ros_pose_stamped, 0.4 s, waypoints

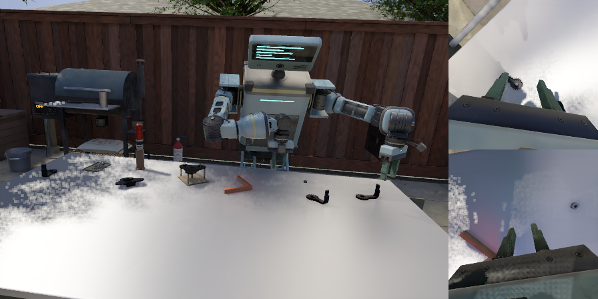R 379 -2 77, 0 -1 -100, 1 100 -1, 33. L 600 383 135, 0 0 -100, 58 -81 0, 60. Base. Camera 1684 -258 522, -96 0 -28, -1 100 5
right_pose: {position: {x: 0.3785, y: -0.0023, z: 0.0772}, orientation: {x: -0.003, y: -1.000, z: 0.003, w: 0.000}}
right_gripper: {position: 0.0328}
left_pose: {position: {x: 0.6001, y: 0.3831, z: 0.1350}, orientation: {x: -0.952, y: -0.305, z: 0.001, w: 0.001}}
left_gripper: {position: 0.0602}
base: {forward: 0.0000, left: 0.0000, turn_left: 0.000}

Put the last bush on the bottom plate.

right_pose: {position: {x: 0.3731, y: 0.1318, z: 0.0476}, orientation: {x: -0.002, y: -1.000, z: 0.000, w: -0.001}}
left_pose: {position: {x: 0.6000, y: 0.3830, z: 0.1351}, orientation: {x: -0.953, y: -0.304, z: 0.001, w: 0.000}}
base: {forward: -0.0001, left: -0.0001, turn_left: 0.000}
